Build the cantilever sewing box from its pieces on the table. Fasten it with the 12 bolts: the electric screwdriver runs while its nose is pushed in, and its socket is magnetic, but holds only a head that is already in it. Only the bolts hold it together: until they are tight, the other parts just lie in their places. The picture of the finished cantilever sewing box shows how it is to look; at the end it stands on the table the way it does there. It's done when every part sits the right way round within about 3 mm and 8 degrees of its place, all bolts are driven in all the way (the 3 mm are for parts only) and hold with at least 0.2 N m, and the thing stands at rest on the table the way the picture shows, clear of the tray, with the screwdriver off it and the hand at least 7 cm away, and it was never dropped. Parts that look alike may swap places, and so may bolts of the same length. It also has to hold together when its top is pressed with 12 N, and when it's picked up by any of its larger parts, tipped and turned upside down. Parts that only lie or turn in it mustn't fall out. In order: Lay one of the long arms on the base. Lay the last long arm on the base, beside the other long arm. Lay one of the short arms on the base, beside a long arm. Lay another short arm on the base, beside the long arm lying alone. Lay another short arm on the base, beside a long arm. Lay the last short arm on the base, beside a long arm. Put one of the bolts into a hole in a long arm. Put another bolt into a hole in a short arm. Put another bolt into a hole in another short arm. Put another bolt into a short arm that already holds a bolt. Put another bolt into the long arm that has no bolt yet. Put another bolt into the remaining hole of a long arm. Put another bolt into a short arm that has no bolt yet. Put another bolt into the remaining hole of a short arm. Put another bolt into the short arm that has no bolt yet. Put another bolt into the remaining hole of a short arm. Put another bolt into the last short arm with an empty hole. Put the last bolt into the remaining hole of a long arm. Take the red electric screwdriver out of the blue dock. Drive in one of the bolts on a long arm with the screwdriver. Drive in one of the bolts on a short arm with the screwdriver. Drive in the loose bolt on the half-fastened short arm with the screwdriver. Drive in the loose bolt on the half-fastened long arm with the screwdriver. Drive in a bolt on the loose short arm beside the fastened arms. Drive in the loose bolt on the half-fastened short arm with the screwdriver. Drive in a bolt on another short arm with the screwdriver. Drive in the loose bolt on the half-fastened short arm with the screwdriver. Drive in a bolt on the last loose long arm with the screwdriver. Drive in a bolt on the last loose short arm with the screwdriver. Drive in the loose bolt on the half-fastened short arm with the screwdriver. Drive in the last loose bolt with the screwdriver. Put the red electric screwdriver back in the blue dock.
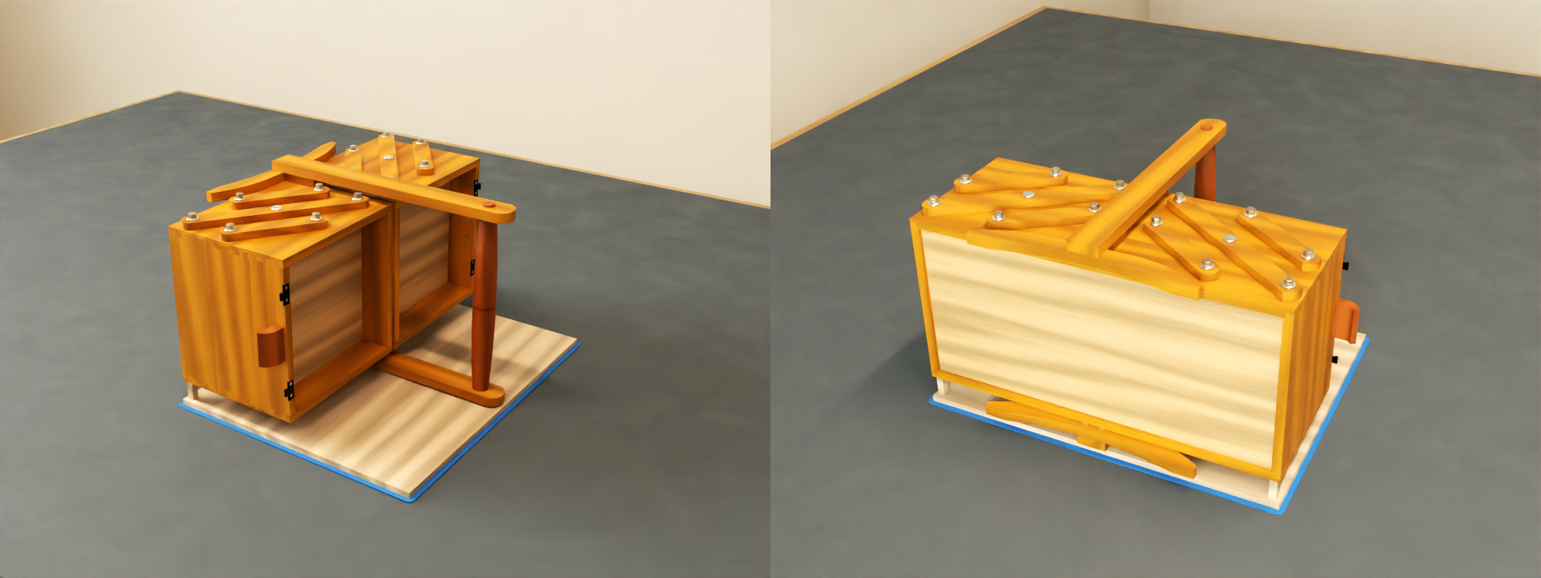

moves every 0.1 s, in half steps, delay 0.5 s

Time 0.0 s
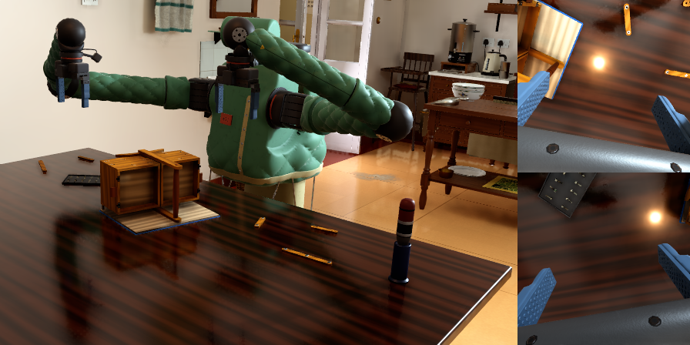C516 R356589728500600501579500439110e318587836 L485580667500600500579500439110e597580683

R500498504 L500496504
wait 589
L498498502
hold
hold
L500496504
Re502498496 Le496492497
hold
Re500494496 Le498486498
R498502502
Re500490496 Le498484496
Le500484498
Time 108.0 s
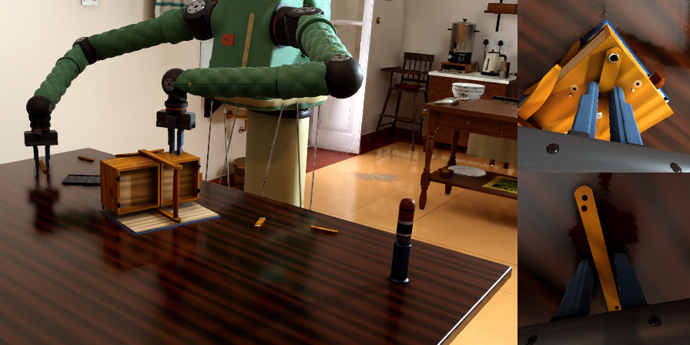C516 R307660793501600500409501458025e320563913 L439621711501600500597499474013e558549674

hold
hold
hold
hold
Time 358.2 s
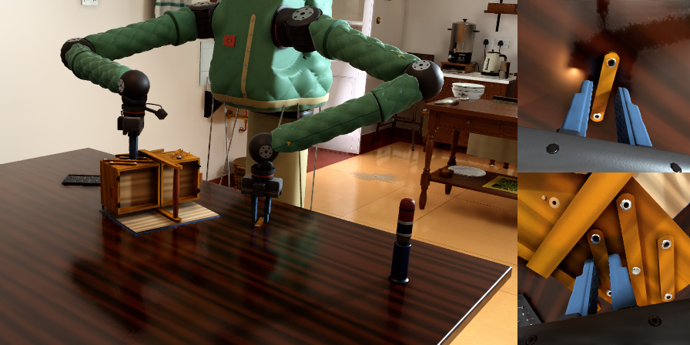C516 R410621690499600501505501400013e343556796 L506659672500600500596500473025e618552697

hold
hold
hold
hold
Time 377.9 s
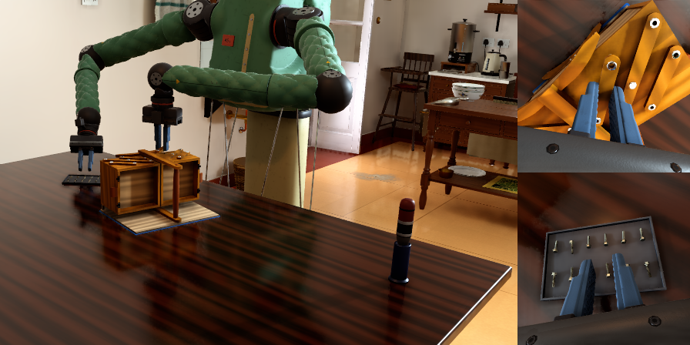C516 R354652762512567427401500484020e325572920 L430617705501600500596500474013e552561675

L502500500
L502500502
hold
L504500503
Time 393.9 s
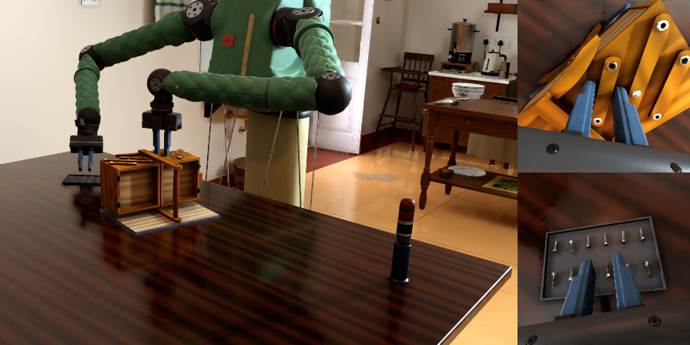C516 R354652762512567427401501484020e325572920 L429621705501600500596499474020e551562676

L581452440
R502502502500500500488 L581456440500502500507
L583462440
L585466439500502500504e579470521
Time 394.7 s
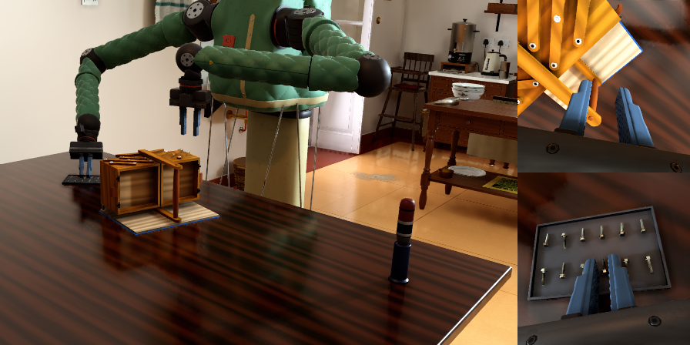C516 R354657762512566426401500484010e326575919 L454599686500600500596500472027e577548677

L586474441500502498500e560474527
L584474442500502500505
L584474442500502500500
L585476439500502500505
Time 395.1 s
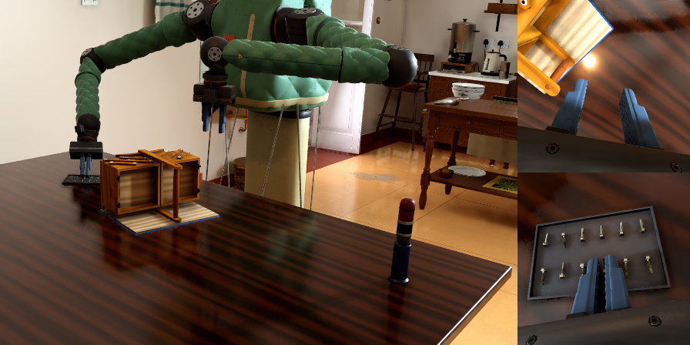C516 R354657762512566426401500484006e326575919 L472593673500600500596500471036e596542683

L585480439500502500500
L587482439498502500504
L587484437498502498500e535482524
L585486435500502498505
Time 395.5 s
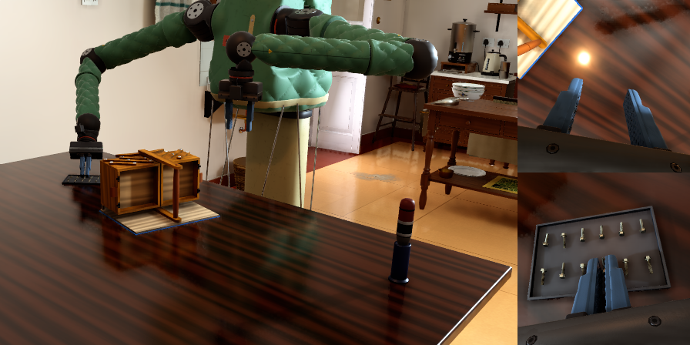C516 R354657762512566426401500484006e326575919 L490588660500600500595500470045e611536690

L583486436500502500500
L585488437500502500500
L585488439498502500500
L588488441498502500500
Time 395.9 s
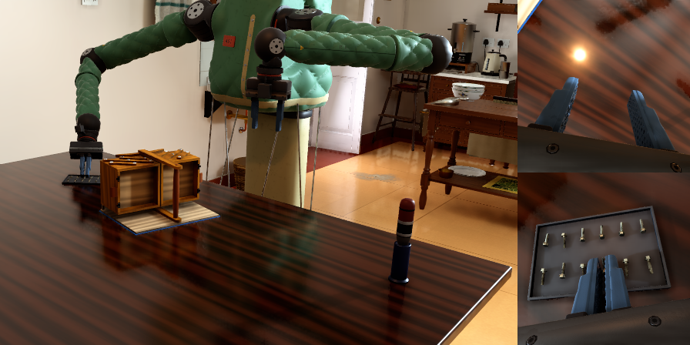C516 R354657762512567426401500484006e326575919 L509585646500600500595500468054e623533697

L589490439e514490512
L587494439500502498500
L591498437
L591504439498502498500
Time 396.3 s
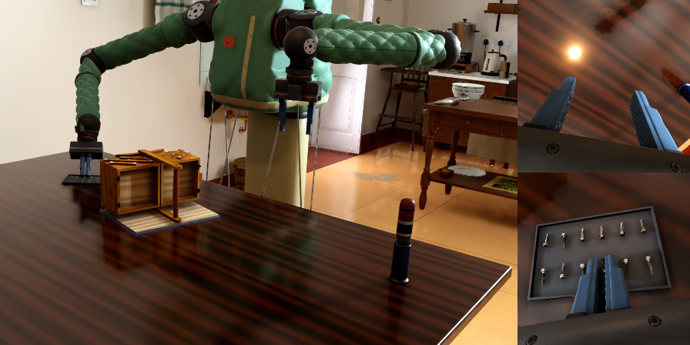C516 R354657762512567426401500484006e326576919 L527583632500600500594500467059e630530703

L591506439498502500500
L587512439498504500500
L585516439
L582520442
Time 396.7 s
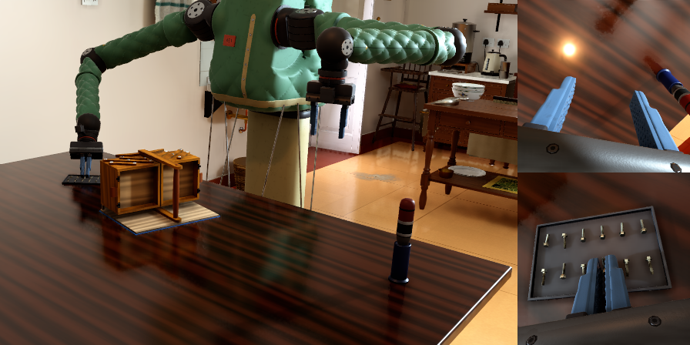C516 R354657762512566426401500484006e326575919 L546582619501600501594500465059e635528708

L584530444
L578542446500502498500
L569556451
L559568457498502500500e473514475
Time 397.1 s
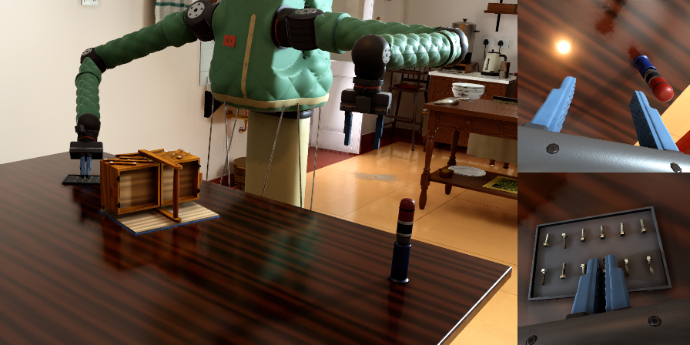C516 R354657762512566426401500484006e326575919 L564585605500600500593500463059e637528709

L541574471
L522568485
L505560495
L498538500
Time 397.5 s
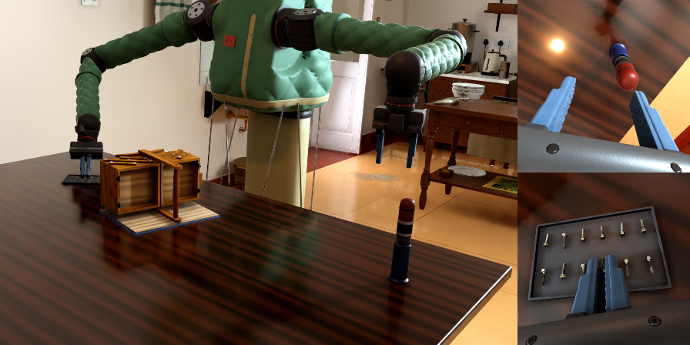C516 R354657762512566426401500484006e326575919 L582593592501600501593500462059e636529708

L498518504
hold
hold
hold
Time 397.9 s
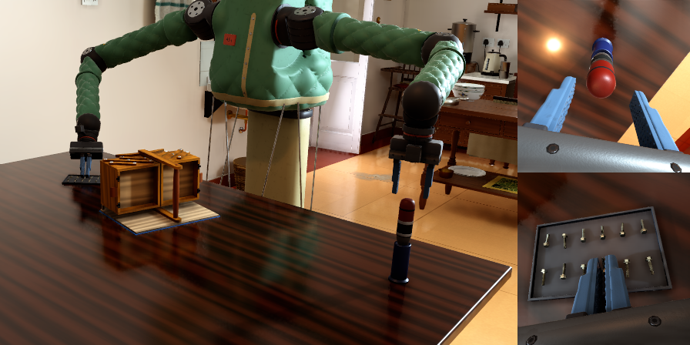C516 R354657762512566426401500484006e326575919 L590608586500600500592500462059e632532705

hold
hold
hold
hold
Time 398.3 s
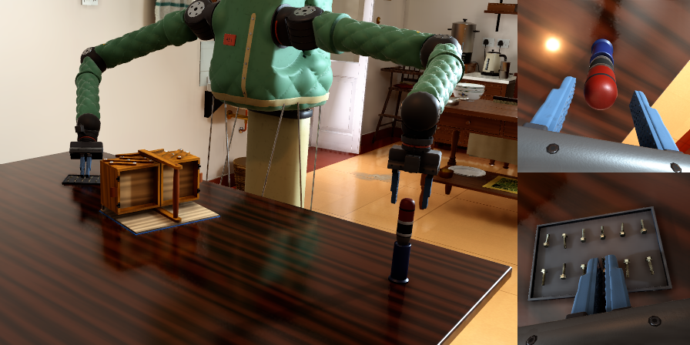C516 R354657762512566426401500484006e326575919 L590613586500600500592500462059e632533705

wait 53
R502490500
R502468500
R509440491503502496500
R523420477511504489500
R538416461520508479500
R548422450529514470500e478500418
R552432443534516466500
R551438439536518467500
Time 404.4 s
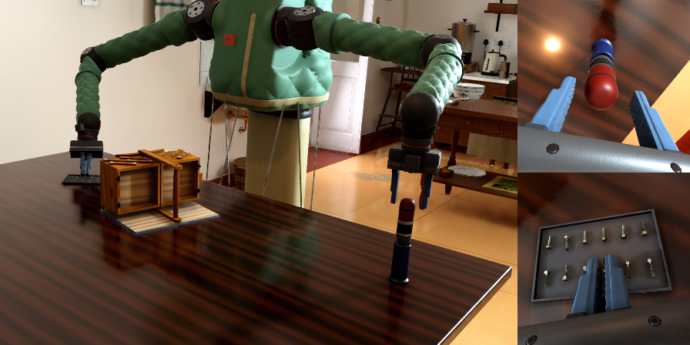C516 R354655761512567427401500484006e326574919 L589613586500600500592500462059e632533705

R553442437539520469500
R557448435539522471500
R560450432541522471500e499514355
R558454433541522475500
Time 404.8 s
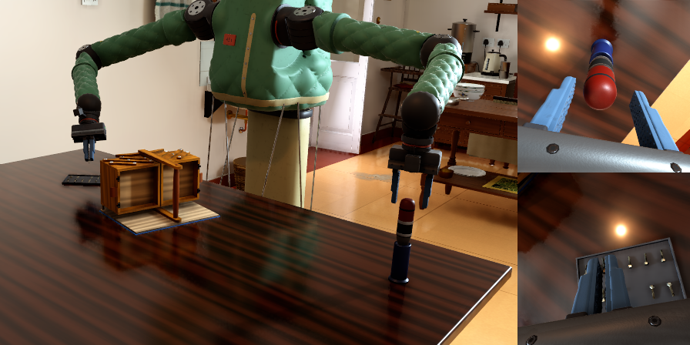C516 R361639754518574435402516491006e322572910 L590613586500600500592500462059e632533705

R556456431542522477500
R558460433542524481500
R562462432544524483500
R564466430544524485500
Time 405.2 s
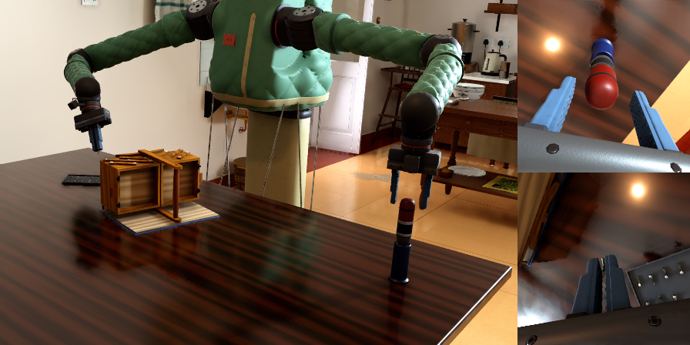C516 R372627740528584453408538513006e320575887 L589613586500600500592500462059e632533705

R564470430545524487500
R568472429545524491500
R566474428545524492500
R564478428546524494500
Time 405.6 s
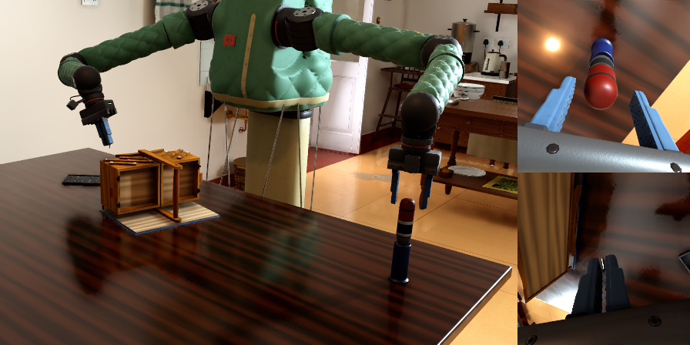C516 R385619725537589475420545541006e322576858 L589613586500600500592500462059e632533705

R566486428544524497500
R568490427540520499500
R566498430534516500500
R557506439522510501500
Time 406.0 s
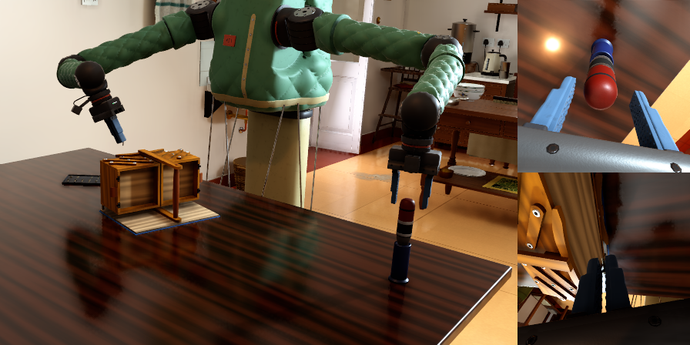C516 R399613709544590498434534568006e330574829 L590613586500600500592500462059e632533705

R543514455510506501500
R525518475
R511518491
hold
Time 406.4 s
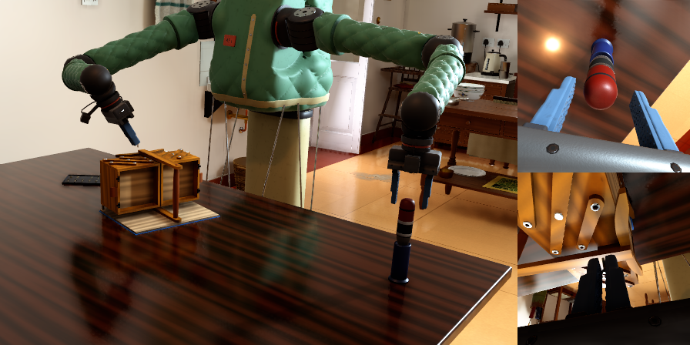C516 R413610693549585520448510585006e344571802 L590613586500600500592500462059e633533705

R502500502
hold
hold
hold
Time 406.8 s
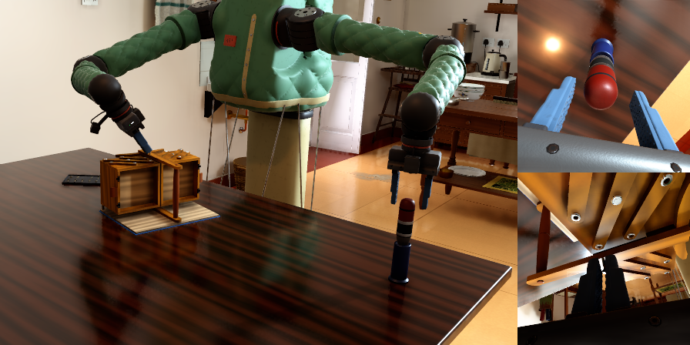C516 R423613682549583527452500588006e355570789 L589613586500600500592500462059e633533706

hold
hold
hold
hold
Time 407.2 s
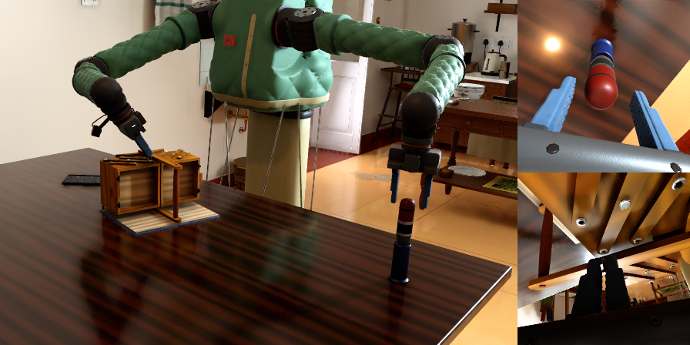C516 R423615682549583526453500588006e356571788 L589613586500600500592500462059e633533706

hold
hold
hold
hold
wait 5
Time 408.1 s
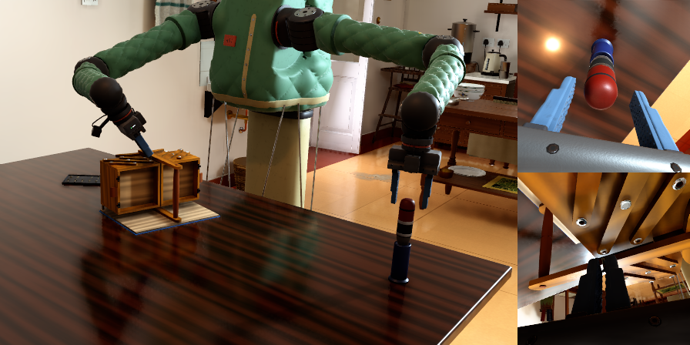C516 R423615682549583526453500588006e356571788 L589613586500600500592500462059e633533706

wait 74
R498498502502500502500
R497500504504498503500
R498500504504498503500
R498502504
R496502502502500500500
R496502502
R498502502
hold
R502498504
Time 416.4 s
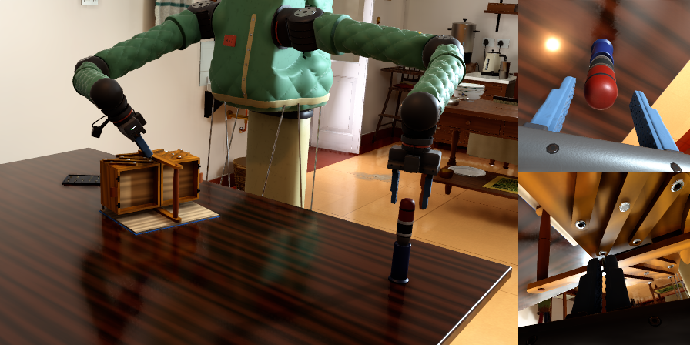C516 R423615682548583529452497588006e357570787 L589613586500600500592500462059e633533706

R502498504
hold
R498498504
hold
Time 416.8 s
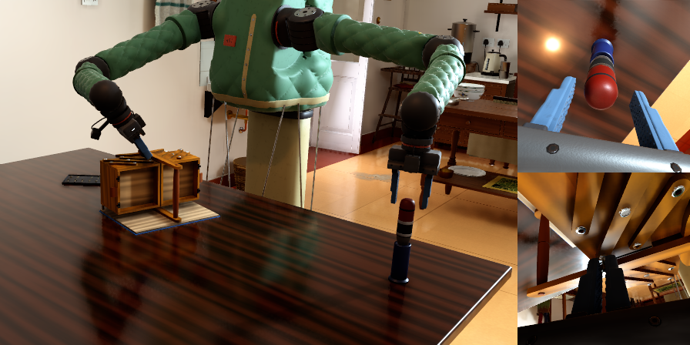C516 R423616682548583530452497588006e357570787 L589613586500600500592500462059e633533706

R498498504
R498498504
R498500504
R500500502
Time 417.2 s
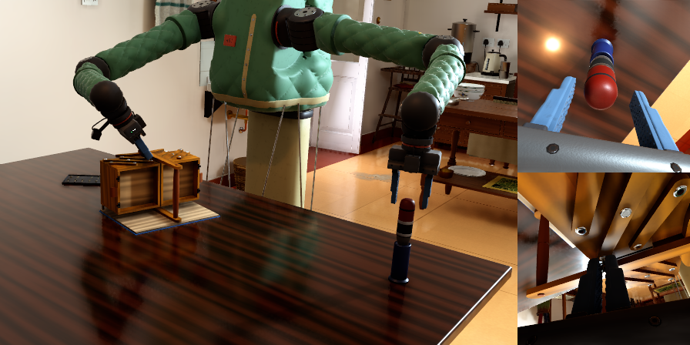C516 R423617682548583530452497588006e357570787 L589613586500600500592500462059e633533706

hold
hold
hold
hold
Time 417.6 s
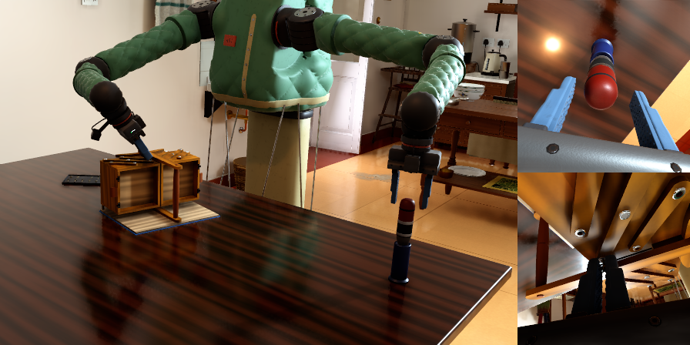C516 R423617682548583530452497588006e357571787 L589613586500600500592500462059e633533706

hold
hold
hold
hold
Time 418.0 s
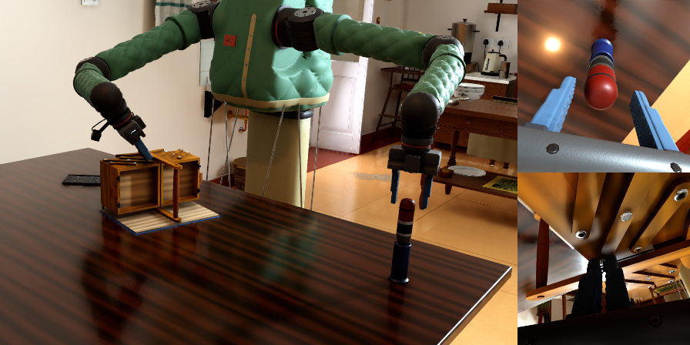C516 R423617682548583530452497588006e357571787 L589613586500600500592500462059e633533706

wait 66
R498498504500500500514
R498498504500500500504
hold
R500496502
hold
hold
R498492504
R497470506498500500500
R490450515494498501500
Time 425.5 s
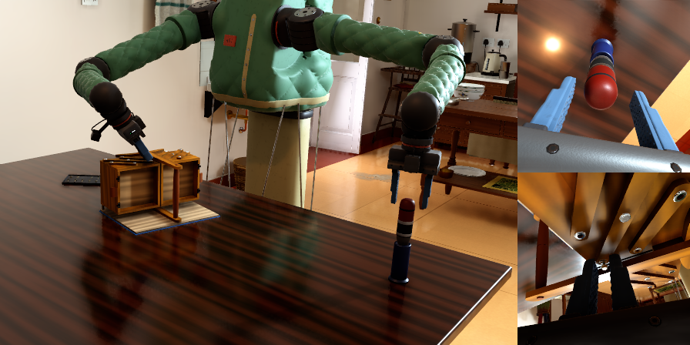C516 R422618682548583530452496588010e357571787 L589613586500600500592500462059e633533706

R468444536486494500500
R447454559474488499504
R434480572462484501500
R432502575454480504503
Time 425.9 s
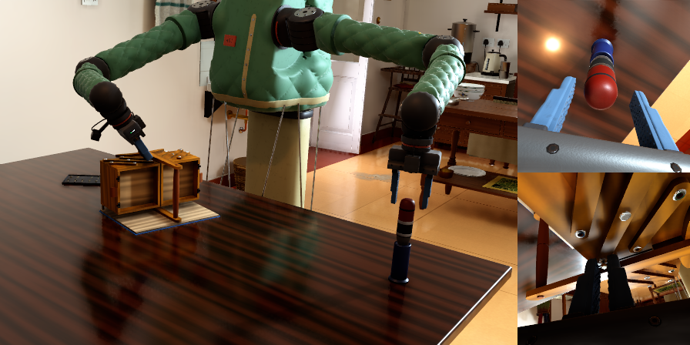C516 R422617682548583530452496588010e357571787 L589613586500600500592500462059e633533706

R434518572452476506500
R436526568451474508500
R438532568451474510500
R440532570451476514503
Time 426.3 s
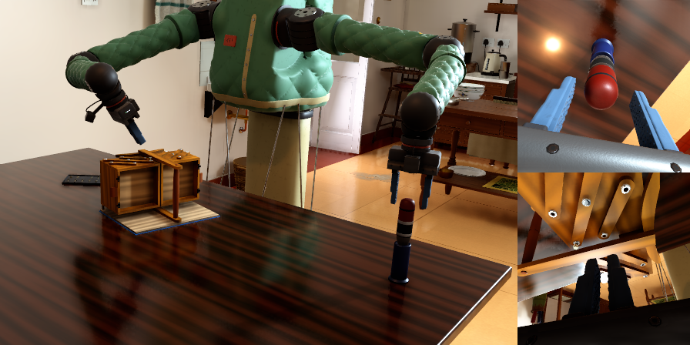C516 R415607690546587520446509584010e347567796 L589613586500600500592500462059e633533706

R440536572454476516500
R442536569456476517505
R440542572454476522500
R442542569455476526500
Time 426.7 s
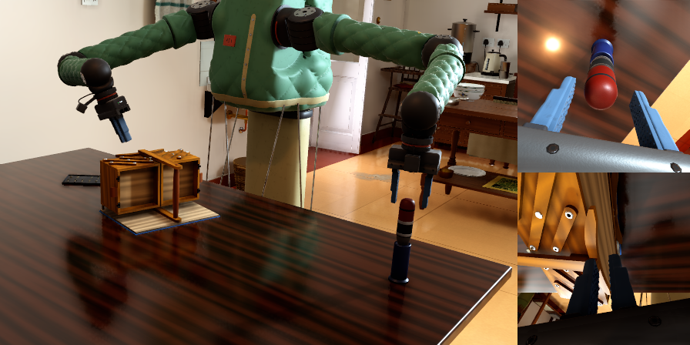C516 R401612705540592496432533566013e332571821 L589613587500600500592500462059e633533706

R444544567457478527500
R443548565457478529500
R445550563459478531500e499502609
R445554565462480535505
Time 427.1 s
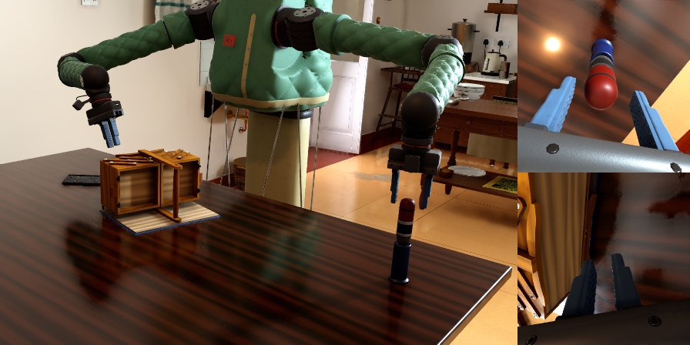C516 R388620719531590470418541539018e323574849 L589613586500600500592500462059e632533705

R451556564464484535500
R453560564466486532500
R456558556475488525497
R463556545484492518500e512506547
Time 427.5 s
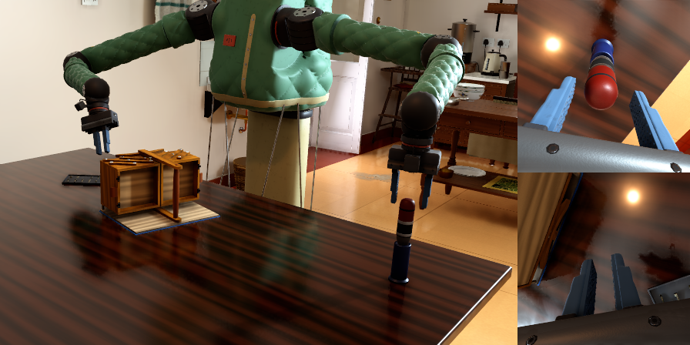C516 R376630733520582447405530512018e320576877 L589613586500600500592500462059e632533705

R473548529491498509500
R486536518497500504500
R493520509
hold
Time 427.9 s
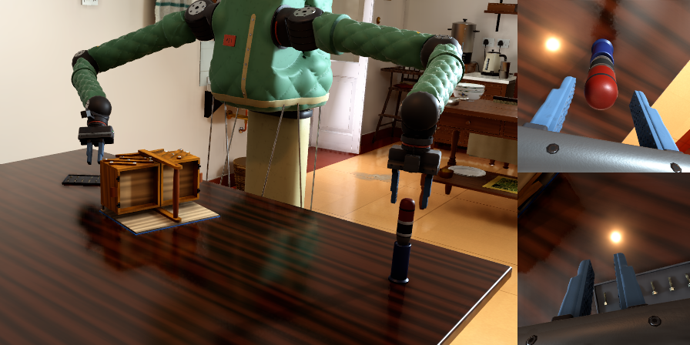C516 R366642746508570429400507495023e322577901 L589613586500600500592500462059e632534705

hold
hold
hold
hold
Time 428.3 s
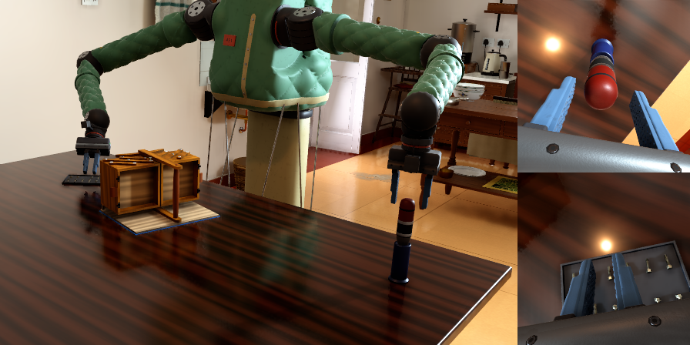C516 R361652752505567426400500492020e324578909 L589613586500600500592500462059e632534705

hold
hold
hold
hold
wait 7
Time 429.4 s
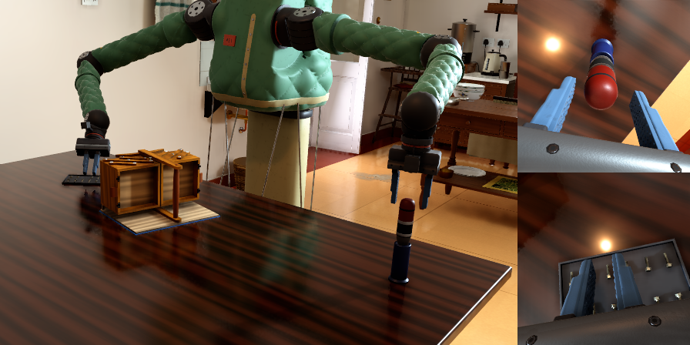C516 R361652752505567426400500493020e325578909 L589613586500600500592500462059e632534705

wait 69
R500500504500500500492
R498508504
R496518502
R496522502
R498520502
R498514504500498500500
R500510504
hold
hold
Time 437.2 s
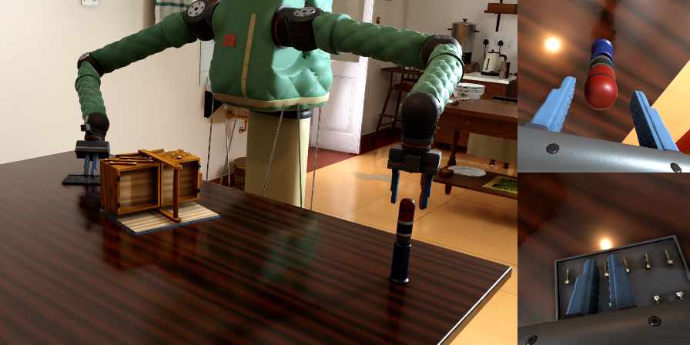C516 R360655752505567426400500493012e325579909 L589613586500600500592500462059e632534705

R500502502500502500488
hold
R500502502500500500500
hold
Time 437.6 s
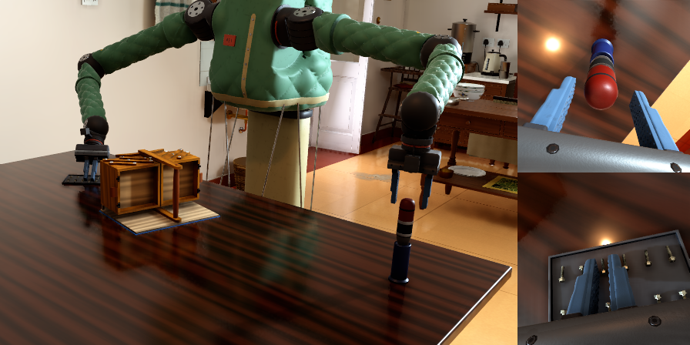C516 R360657752506567426400500492012e325580909 L589613586500600500592500462059e632534705

hold
hold
hold
hold
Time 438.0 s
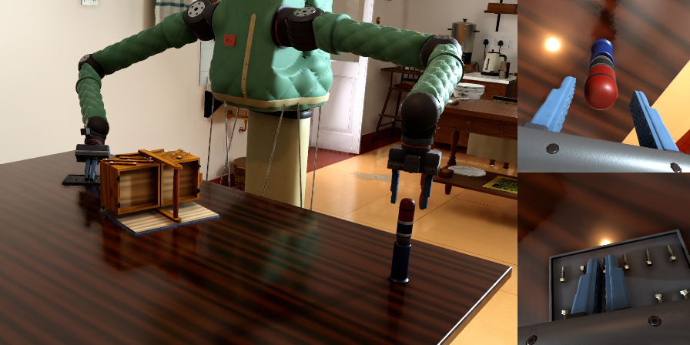C516 R360657752506567426400500492006e326581909 L589613586500600500592500462059e632534705

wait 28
R500496502
R502478496e492490483
R508454485503498506500
R518436470506490517500
R527428454508484531500
R529432444511478543500
R529442442516474548500e481486390
R531442440518472550500
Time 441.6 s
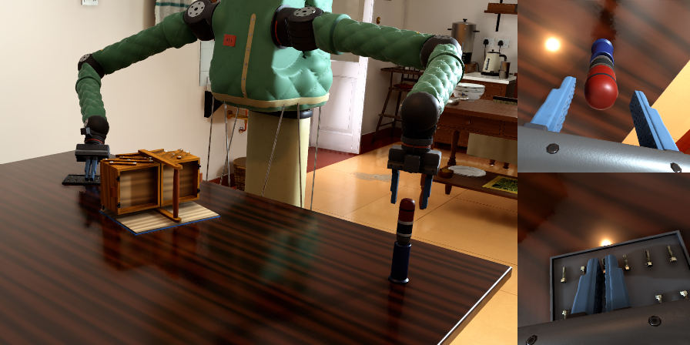C516 R361656751506567426400500492006e325580908 L589613586500600500592500462059e632534705

R529444440520472550500
R531446442524470547500
R531446442526468545500e495460362
R531450440525468543500
